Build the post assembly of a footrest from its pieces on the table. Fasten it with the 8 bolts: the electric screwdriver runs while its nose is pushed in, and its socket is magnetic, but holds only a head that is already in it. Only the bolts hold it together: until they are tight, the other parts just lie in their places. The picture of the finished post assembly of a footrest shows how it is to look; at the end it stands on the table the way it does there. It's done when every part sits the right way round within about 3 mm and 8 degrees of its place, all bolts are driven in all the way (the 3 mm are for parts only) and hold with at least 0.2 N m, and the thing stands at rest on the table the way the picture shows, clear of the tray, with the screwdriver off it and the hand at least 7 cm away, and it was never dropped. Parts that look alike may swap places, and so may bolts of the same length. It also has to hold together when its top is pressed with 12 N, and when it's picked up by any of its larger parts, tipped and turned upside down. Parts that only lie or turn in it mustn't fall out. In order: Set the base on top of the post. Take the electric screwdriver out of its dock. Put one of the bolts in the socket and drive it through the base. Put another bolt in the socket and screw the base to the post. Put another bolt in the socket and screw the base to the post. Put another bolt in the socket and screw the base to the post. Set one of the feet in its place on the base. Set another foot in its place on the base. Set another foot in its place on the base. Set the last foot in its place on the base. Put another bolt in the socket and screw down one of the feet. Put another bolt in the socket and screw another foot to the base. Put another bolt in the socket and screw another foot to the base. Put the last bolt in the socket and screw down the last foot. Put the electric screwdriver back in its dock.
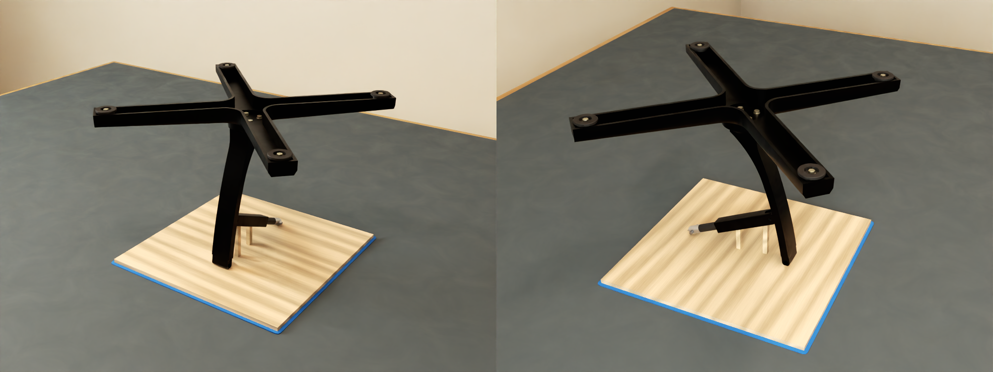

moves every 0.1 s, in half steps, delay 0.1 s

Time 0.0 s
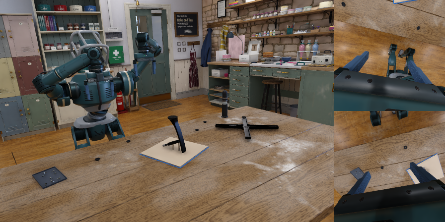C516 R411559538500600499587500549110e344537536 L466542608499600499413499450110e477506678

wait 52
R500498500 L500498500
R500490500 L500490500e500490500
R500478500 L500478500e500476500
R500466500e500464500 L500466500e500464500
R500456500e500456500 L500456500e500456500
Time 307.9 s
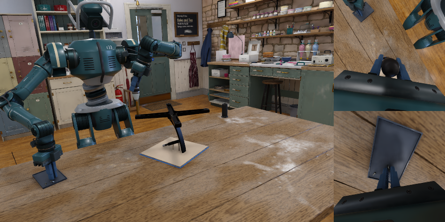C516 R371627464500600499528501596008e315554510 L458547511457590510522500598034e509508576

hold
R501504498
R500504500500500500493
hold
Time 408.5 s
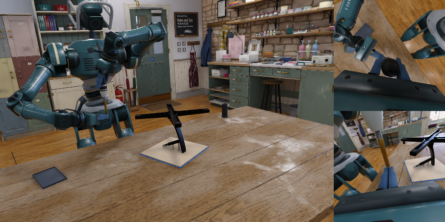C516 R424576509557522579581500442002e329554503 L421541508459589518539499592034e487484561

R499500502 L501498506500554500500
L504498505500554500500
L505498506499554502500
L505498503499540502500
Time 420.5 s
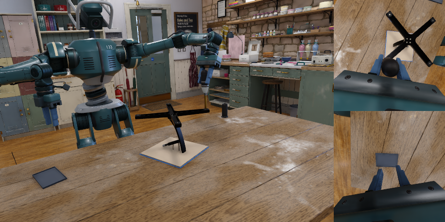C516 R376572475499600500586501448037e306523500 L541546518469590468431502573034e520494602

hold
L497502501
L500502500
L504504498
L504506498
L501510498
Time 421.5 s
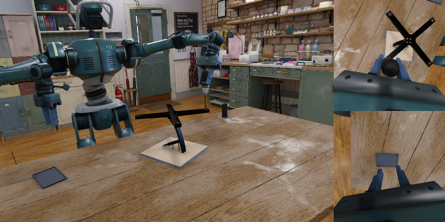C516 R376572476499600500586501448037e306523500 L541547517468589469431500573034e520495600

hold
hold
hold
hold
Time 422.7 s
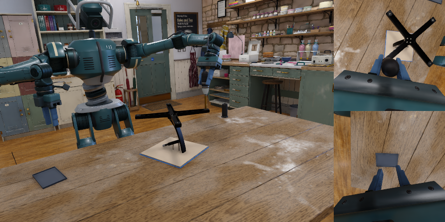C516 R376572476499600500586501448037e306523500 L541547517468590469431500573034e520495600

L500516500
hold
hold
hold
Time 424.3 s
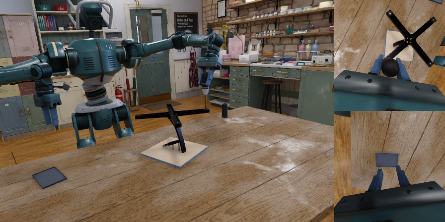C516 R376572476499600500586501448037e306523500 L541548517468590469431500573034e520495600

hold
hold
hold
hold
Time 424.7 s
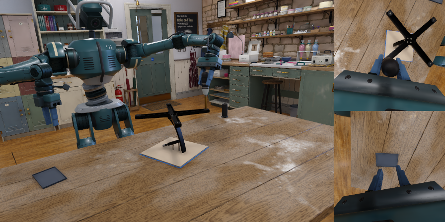C516 R376572476499600500586501448037e306523500 L541548517468590469431500572034e520495600

hold
hold
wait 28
L500510500
L500506500
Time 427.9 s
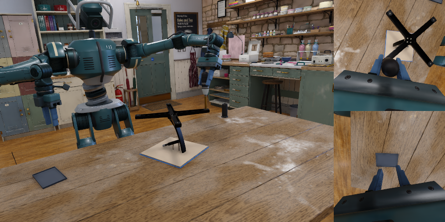C516 R376572476499600500586501448037e306523500 L541548517468590469431500573034e520495600

L500502500
L500494500
L500484500
L500472500
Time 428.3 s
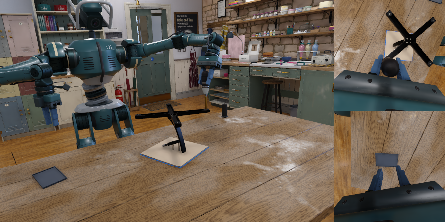C516 R376572475499600500586501448037e306523500 L541547517467590470432500573034e520495600

L500458500
L498460499
L498474499
L500488500
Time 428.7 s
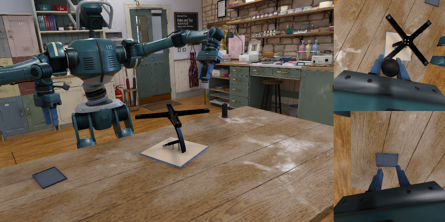C516 R376572475499600500586501448037e306523500 L541540517467589470431500573034e519492599

hold
hold
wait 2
B500501500
B500504500
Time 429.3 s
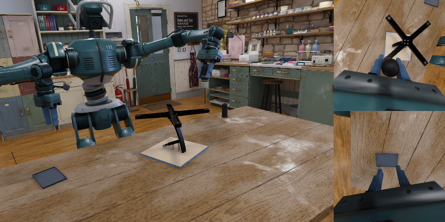C516 R376572475499600500586501448037e306523500 L541539517467589470432500573034e519492599

B500507500
B500511500
B500515500
B500518500
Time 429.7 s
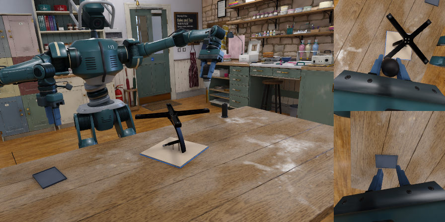C516 R380572478499600500586501448037e310523502 L545539519467590470432500573034e523492601

B500521500
B501524500
B501528500
B500531500
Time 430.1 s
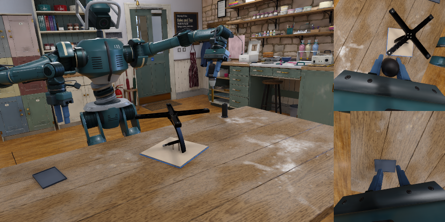C516 R388572482499600500586501448037e319523507 L553539524467590470432500573034e531492606

B500533500
B500534500
B501536500
B500538500
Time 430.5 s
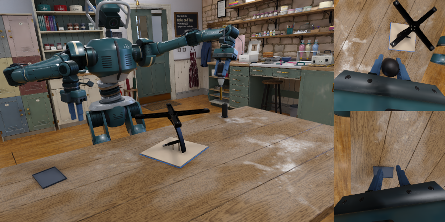C516 R401572489499600500586501448037e331523514 L566539531467589470432500573034e544492613

B500539500
B500540500
B501540500
B501541500
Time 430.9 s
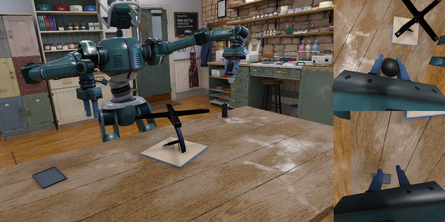C516 R415572498499600500586501448037e346523522 L580539540467589470432500573034e558492622

B501540500
B500540500
B500539500
B500538500
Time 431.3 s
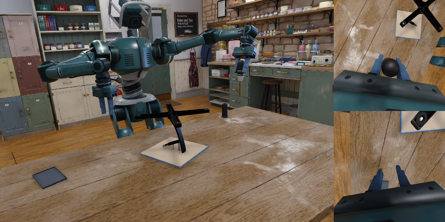C516 R430572506499600500586501448037e360523531 L595539548467589470432500573034e573492630

B501536500
B500534500
B500532500
B500529500
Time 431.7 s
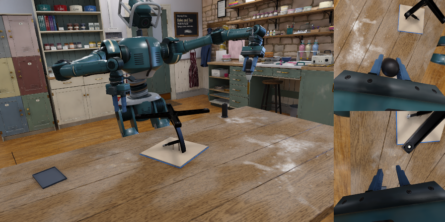C516 R443572513499600500586501448037e373523538 L608539555467589470432500573034e585492637

B501526500
B501524500
B500521500
B500517500
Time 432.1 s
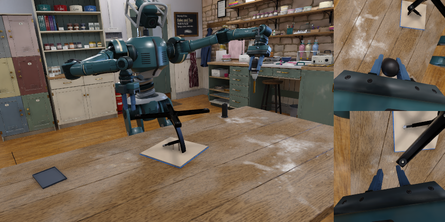C516 R452572518499600500586501448037e382523543 L617540560467589470432500573034e594492642

B500514500
B500510500
B500507500
hold
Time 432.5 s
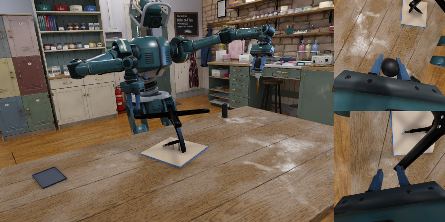C516 R456572520499600500586501448037e386523545 L621539562467589470432500573034e598492644

hold
hold
hold
hold
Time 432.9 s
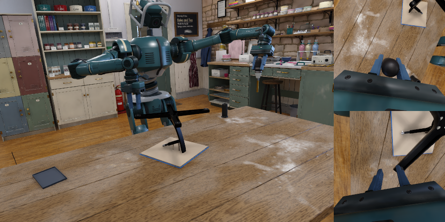C516 R456572520499600500586501448037e386523545 L621539562467589470432500573034e598492644

hold
hold
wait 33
L496500509500504500500
L492504522500510500500
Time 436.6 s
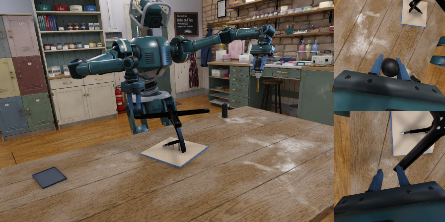C516 R456572520499600500586501448037e386523545 L621540563467589470432500574034e599492645

L484512545500520500500
L475520568500530500500
L470524586500536500500
L468526592500540500500
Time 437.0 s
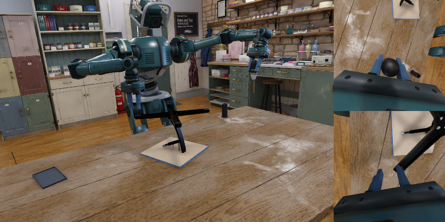C516 R456572520499600500586501448037e386523545 L616544575462590477448500585034e602494657

L465526593502540501500
L466526591502542501500
L466524591502542501500
L468526592500542500500
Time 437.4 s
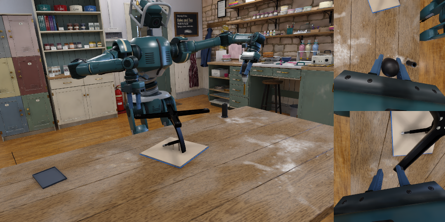C516 R456572520499600500586501448037e386523545 L609550594457590489475500597034e603498671

L468526592500542500500
L467526594502542501500
L469526595502540501500
L470526593502540501500
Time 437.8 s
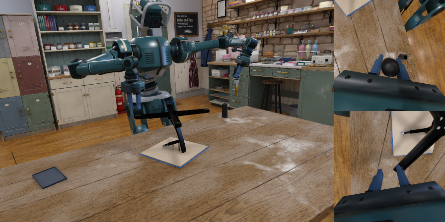C516 R456572520499600500586501448037e386523545 L602555614456590502504500600034e601503685

L470526593500540500500
L470528593500538500500
L472530587502530501500
L477532576502520501500
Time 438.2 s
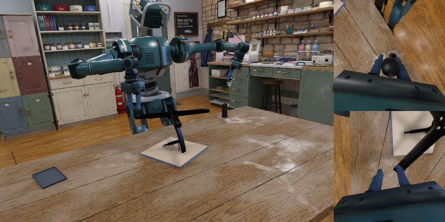C516 R456572520499600500586501448037e386523545 L595562633458590513530500595034e597509699

L483532554502510501500
L490530532500504500500
L495524514500502500500
L499516504
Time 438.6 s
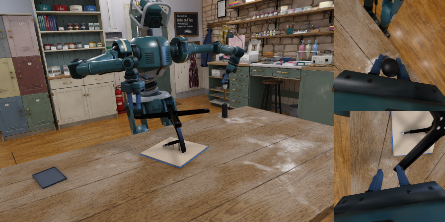C516 R456572520499600500586501448037e386523545 L592568641458589515535500594034e594511706

L500506500
hold
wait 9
L500500500
L500504500
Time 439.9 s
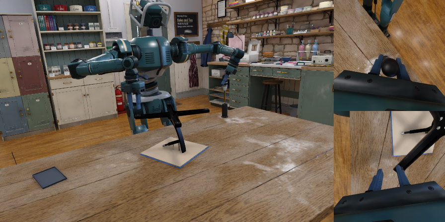C516 R456572520499600500586501448037e386523545 L592569641458589515535500594034e594511706

L502510501
L503516499
L503524499
L500532500
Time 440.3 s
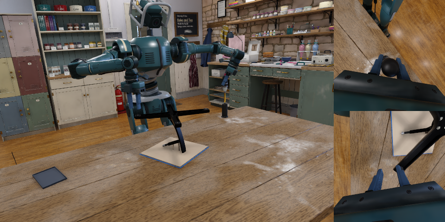C516 R456572520499600500586501448037e386523545 L593572641458589515535500594034e594511705

L500540500
L500548500
L500554500
L500558500
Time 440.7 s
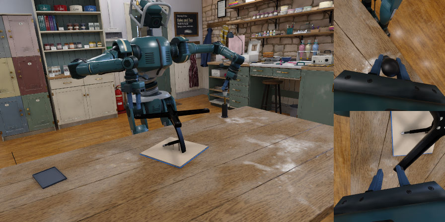C516 R456572520499600500586501448037e386523545 L593581641458589516535500594034e595511703

L500554500
L501546498
L500532500
L500522500
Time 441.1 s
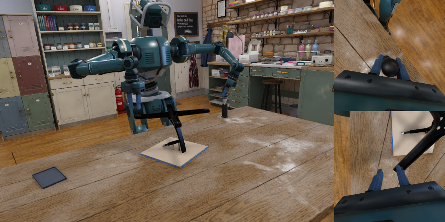C516 R456572520499600500586501448037e386523545 L593592641458589516535500594034e597511699

L500514500
L500510500
L501508498
hold
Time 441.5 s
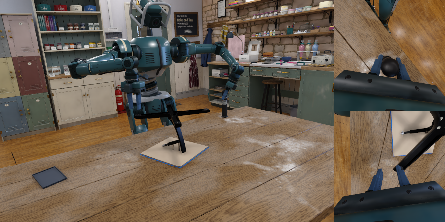C516 R456572520499600500586501448037e386523545 L592596641458589515535500594034e598511698

L503502499
hold
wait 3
L503502499498500499526
hold
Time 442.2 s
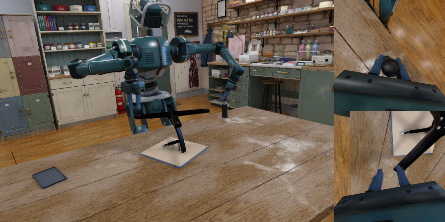C516 R456572520499600500586501448037e386523545 L592596641458589516535500594034e598511697

hold
hold
hold
hold
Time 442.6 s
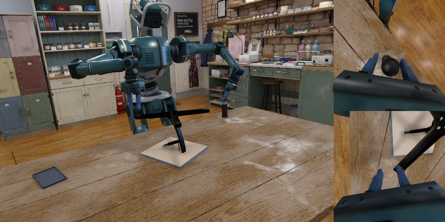C516 R456572520499600500586501448037e386523545 L593596641458589515535501594060e598511698

hold
L500492500
L500482500
L500460500
L500440500
